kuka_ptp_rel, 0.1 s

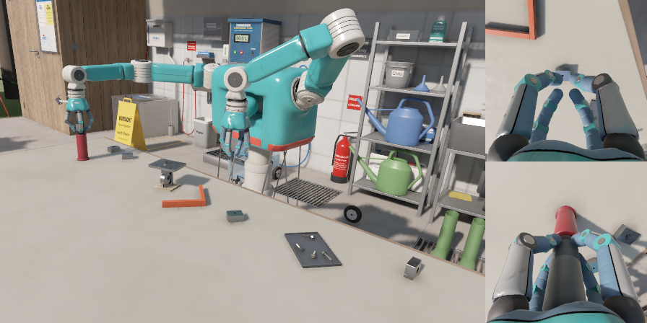R joints 81 58 -75 51 96 -87 -159, 594 -443 129, -1 1 -100, -98 20 1, 24, tips 0 -17 122, 17 0 122, 0 20 122, -20 0 122. L joints 126 72 -123 121 -67 61 -103, 394 269 180, 0 -1 -100, -94 -34 0, 16, tips 0 15 123, 15 0 123, 0 -15 123, -15 0 123. Torso joints 374. Base. Camera 1041 986 470, -66 -69 -31, -73 68 6

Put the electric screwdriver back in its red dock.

R: PTP_REL {A1 -0.17, A2 -0.04, A3 0.02, A4 -0.06, A5 -0.04, A6 0.15, A7 -0.07}
R: GRIP(9.3)
R: SET_thumb({thumb_x 0.0, thumb_y -22.4, thumb_z 19.9})
R: SET_index({index_x 26.7, index_y 0.0, index_z 29.0})
R: SET_middle({middle_x 2.0, middle_y 27.9, middle_z 28.7})
R: SET_ring({ring_x -28.9, ring_y 0.0, ring_z 30.2})
L: GRIP(16.6)
